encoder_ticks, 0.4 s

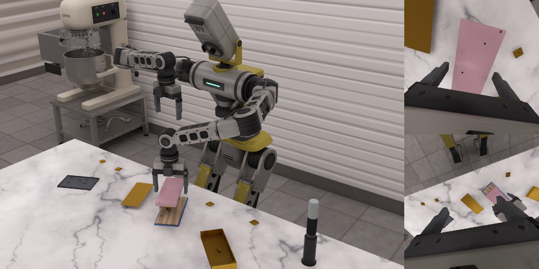R joints 110 21 -83 108 -68 98 -91, 340 -28 322, 0 0 -100, 0 100 0, 110. L joints 90 29 -106 90 -90 74 -83, 472 117 93, 0 1 -100, -58 81 0, 100. Torso joints 393. Base. Camera 1530 1322 1031, -65 -64 -41, -69 72 -2
3297,2291,1105,3271,1277,3157,1014,110,3070,2375,846,3069,1023,2895,1101,100,393,0,0,2048

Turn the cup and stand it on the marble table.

3297,2291,1105,3273,1277,3157,1014,110,3101,2445,860,3083,1042,2923,1071,64,393,0,0,2048
